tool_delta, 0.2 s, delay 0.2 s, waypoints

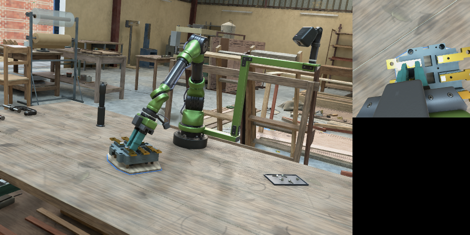R -124 443 1306, -39 89 -23, -55 -2 84, 19. Camera 532, 2 23 97, 99 -10 0

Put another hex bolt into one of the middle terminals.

R503500489500500500499
